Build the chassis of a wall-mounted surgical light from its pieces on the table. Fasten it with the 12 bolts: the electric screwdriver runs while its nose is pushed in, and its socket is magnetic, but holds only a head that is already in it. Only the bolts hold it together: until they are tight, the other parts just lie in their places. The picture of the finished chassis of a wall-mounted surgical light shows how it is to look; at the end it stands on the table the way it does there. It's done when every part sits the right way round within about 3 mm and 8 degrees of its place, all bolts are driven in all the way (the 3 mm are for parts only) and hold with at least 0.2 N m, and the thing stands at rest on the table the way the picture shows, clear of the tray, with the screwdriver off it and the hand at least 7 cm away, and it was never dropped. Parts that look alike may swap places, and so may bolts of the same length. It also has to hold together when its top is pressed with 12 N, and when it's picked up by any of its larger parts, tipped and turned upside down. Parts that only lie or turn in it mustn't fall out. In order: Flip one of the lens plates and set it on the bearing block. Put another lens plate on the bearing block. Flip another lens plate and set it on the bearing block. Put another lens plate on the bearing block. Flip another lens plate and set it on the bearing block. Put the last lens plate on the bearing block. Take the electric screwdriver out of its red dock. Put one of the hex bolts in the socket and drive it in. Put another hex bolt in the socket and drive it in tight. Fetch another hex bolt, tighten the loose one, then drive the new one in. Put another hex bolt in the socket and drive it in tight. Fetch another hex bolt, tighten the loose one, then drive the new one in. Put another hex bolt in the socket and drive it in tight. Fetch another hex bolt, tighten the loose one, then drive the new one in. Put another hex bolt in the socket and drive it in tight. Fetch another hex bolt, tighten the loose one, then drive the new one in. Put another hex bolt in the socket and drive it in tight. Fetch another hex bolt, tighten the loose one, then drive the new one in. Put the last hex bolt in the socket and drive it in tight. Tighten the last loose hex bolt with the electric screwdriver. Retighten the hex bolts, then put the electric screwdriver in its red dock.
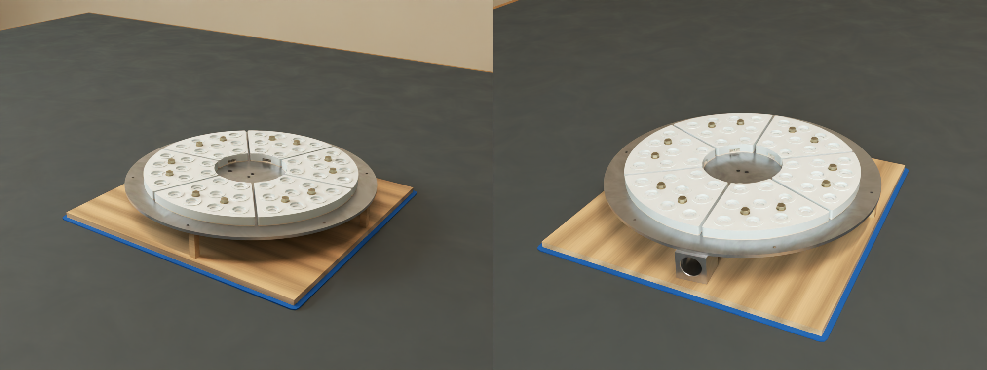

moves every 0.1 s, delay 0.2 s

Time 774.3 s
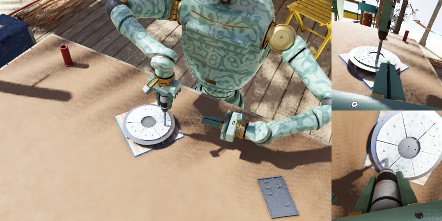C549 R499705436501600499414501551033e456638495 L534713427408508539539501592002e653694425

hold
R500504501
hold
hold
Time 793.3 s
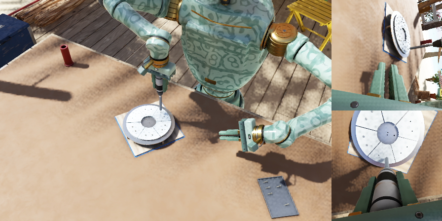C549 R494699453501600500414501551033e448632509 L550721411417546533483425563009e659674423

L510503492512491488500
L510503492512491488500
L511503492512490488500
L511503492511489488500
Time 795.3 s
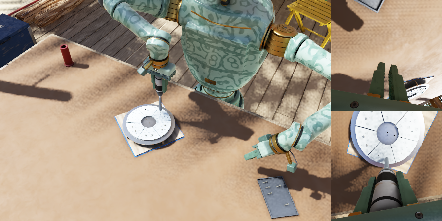C549 R494699453501600500414501551033e448633509 L574728391450584519419462456009e659665422

L512502491505484491500
L512502492504484491500
L512502491504484490500
L512502491505483490500
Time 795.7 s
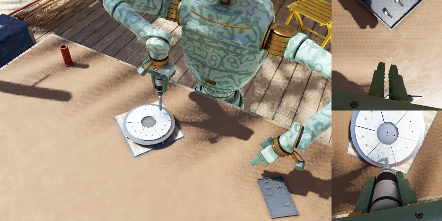C549 R494699453501600500414501551033e448633509 L579729387458590515428477435009e658664421

L512503491505483491500
L512502491503483491500
L512502491502483491500
L512502491502483492500
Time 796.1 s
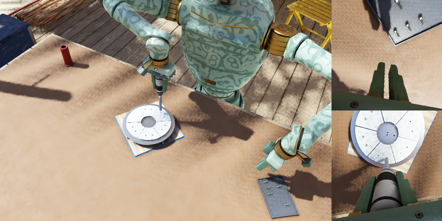C549 R494699453501600500414501551033e448633509 L584731383468594512443491418009e656663420

L512502491501482492500
L512502491500482492500
L511501491500482492500e497495498
L511501491500482493500
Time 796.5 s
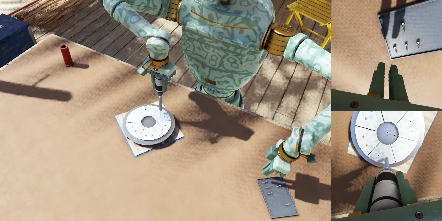C549 R494699453501600500414501551033e448633509 L589732379477597507466499406009e655663419

L511501491499482493500
L512502491500482492500
L512502491500482492500
R500499500 L511503491500484493500
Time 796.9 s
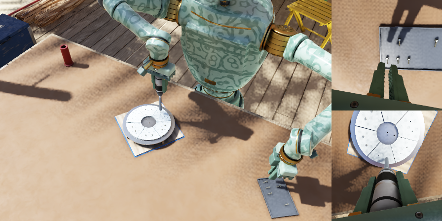C549 R494699453501600500414501551033e448633509 L594732375486599502491501400009e654661419

L510505493500485494500
L508508495500489495500
L505509497500493496500
L503509499
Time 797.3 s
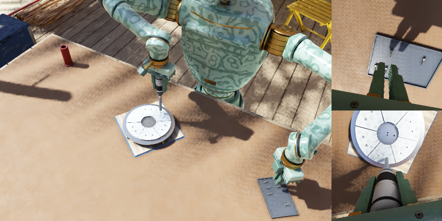C549 R494699453501600500414501551033e448633509 L598734371496600500516501401009e652661417

L501507500499499500500
hold
L500500501500500500500
hold
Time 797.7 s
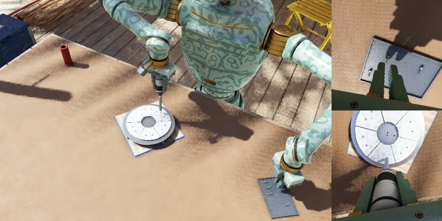C549 R494699453501600500414501551033e448633509 L599738370500600500522500403009e650662416

hold
hold
hold
hold
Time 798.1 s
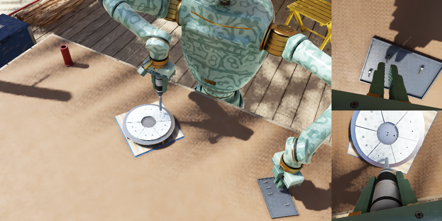C549 R494699453501600500414501551033e448633509 L599738370500600500522500403009e650662416

hold
hold
hold
hold
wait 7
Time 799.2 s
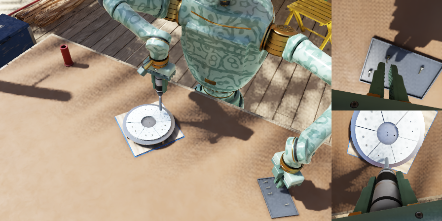C549 R494699453501600500414501551033e448633509 L599738370500600500522500403009e650662416

hold
hold
hold
hold
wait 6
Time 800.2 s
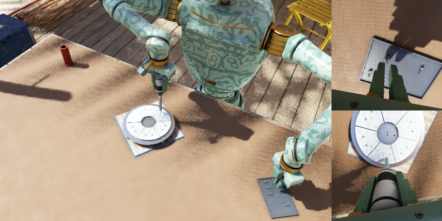C549 R494699453501600500414501551033e448633509 L599738370500600500522500403009e650662416

hold
hold
hold
hold
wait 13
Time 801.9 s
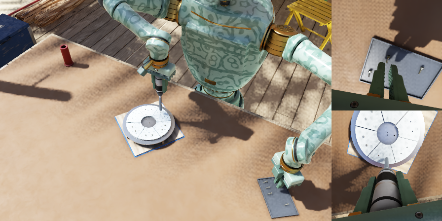C549 R494699453501600500414501551033e448633509 L599738370500600500522500403009e650662416

hold
hold
hold
hold
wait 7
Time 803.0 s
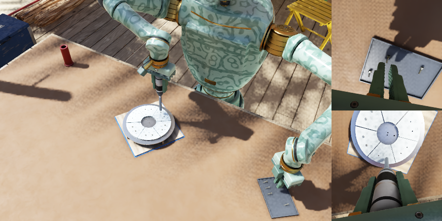C549 R494699453501600500414501551033e448633509 L599738370500600500522500403009e650662416

hold
hold
hold
hold
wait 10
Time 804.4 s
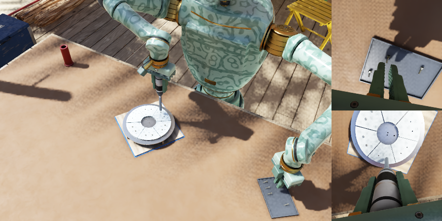C549 R494699453501600500414501551033e448633509 L599738370500600500522500403009e650662416

hold
hold
hold
hold
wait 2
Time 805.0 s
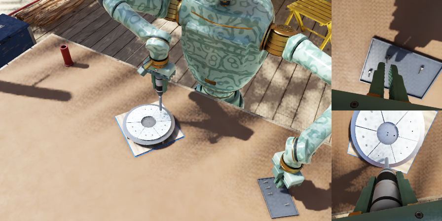C549 R494699453501600500414501551033e448633509 L599738370500600500522500403009e650662416

hold
hold
hold
hold
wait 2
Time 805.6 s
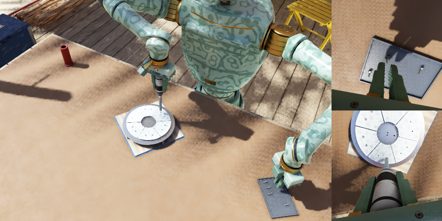C549 R494699453501600500414501551033e448633509 L599738370500600500522500403009e650662416

hold
hold
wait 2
R501501501 L501501500
R501504501 L501503501
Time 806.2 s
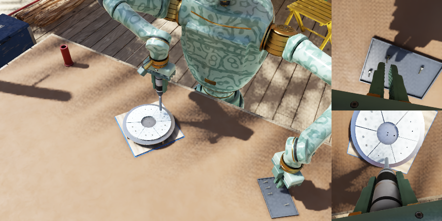C549 R494699453501600500414501551033e448633509 L599738370500600500522500403009e650662416

R501504500 L501506501500501500500
R500501500 L501508501499502500500
L501509501
L501508501
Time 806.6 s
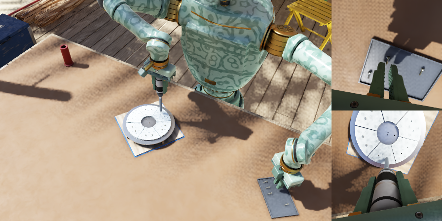C549 R494701453501600500414501551033e448634508 L600739371500600500522500402009e650663416

L501506501
L500504500
hold
hold
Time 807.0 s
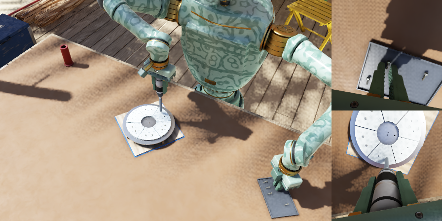C549 R494701453501600500414501551033e448634508 L600743371500600499521499402009e650664416

L500500501500500500497
hold
hold
hold
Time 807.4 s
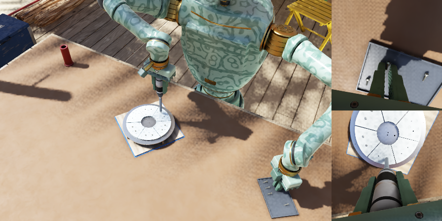C549 R494701453501600500414501551033e448634508 L600743371500600499521499402002e650664416

hold
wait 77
R500499501
R501502501
R501504501
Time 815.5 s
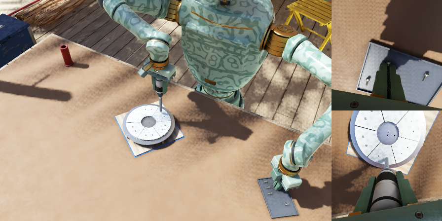C549 R494701453501600500414501551033e448634508 L600743371500600499521499402002e650664416

R501503501
hold
hold
hold
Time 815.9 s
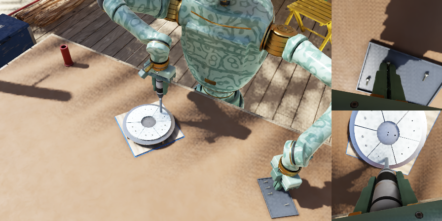C549 R494702453501600500414501551033e447634508 L600743371500600499521499402002e650664416

hold
hold
hold
hold
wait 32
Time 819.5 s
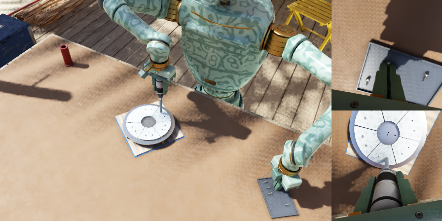C549 R494702453501600500414501551033e447634508 L600743371500600499521499402002e650664416

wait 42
R500501500 L500498500
R500503500 L500494500
R500505501 L499489500500501501500
R500506501 L498485502500503501500
R500505501 L496485504500507502500
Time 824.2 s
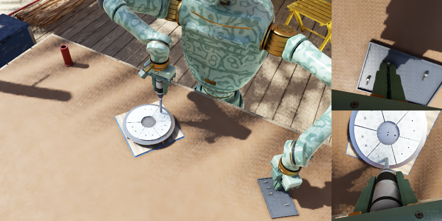C549 R494703453501600500414501551033e447635508 L600743371500600499521499402002e650664416

L493487505500511504500
R500504501 L490491507500514506500e505496504
L489494509500516507500
R500504501 L489496510500518507500
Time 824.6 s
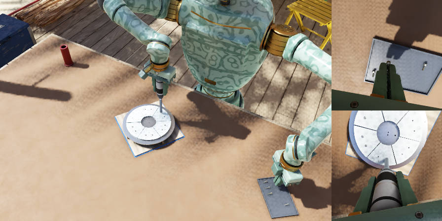C549 R494703453501600500414501551033e447635508 L598737372496600499511500401002e652663417

L489498510501518507500
R499504500 L487497509501518508500
L488496510500518508500
R500504501 L489497510500518508500
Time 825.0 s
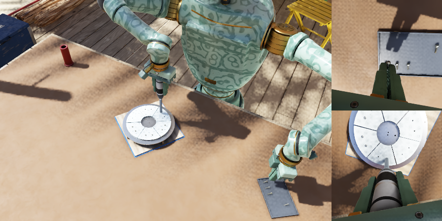C549 R495703453500600500414501551033e447635508 L594735376486599502486500401002e654662419

L489497510500518508500
L488497510499518508500
L488496510498518508500
R500504501 L489496510498517508500
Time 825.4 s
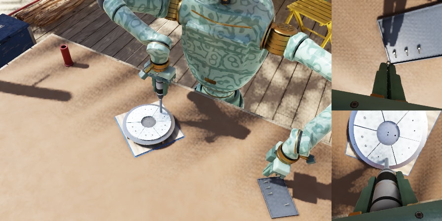C549 R494704453500600500414501551033e447635508 L589734380476597508461497408002e655663419

L488496510497517509500
L488497510496516509500
R500504501 L488497509495516509500
L488496509495516510500
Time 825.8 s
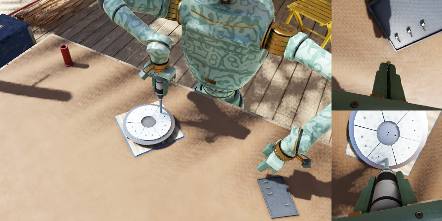C549 R494704453500600500414501551033e447635508 L584733384467594512440489421002e656664420

L488496510495516510500
L489496510495517510500
R500504501 L489495510496517509500
L489496510496516509500
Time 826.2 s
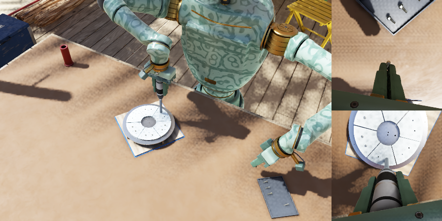C549 R495704453500600500414501551033e447635508 L579732387457589514425474438002e658665422

L488496510495516510500e500499500
L489496510494515510500
L489496510493515510500
R500504500 L489496509492515511500
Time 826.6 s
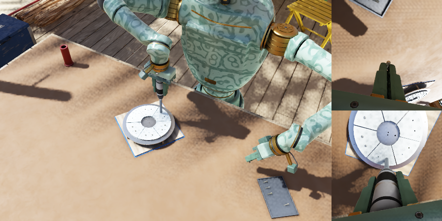C549 R495704453500600499414501551033e447635508 L574730391449584520418460460002e658666422

L488496509492514511500
R500504501 L489496509491513511500
L489496510491513511500
L489496510491513511500
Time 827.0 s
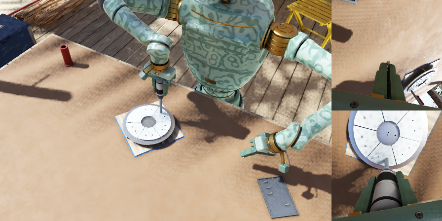C549 R495704453500600500414500551033e448635507 L569729395442578523419444483002e659667422

L489496510491513511500
R500502501 L489495510491513511500
R500498501 L489495510492513511500
R500497501 L489495509491513512500
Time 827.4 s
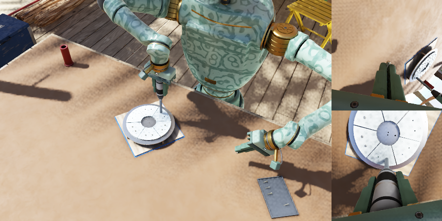C549 R495704453500600500414501551033e447635508 L564727399434571525428431506002e660668423

L489496509490513512500
R500500501 L489495509489512512500
L489495510489511512500
L489496510489510512500
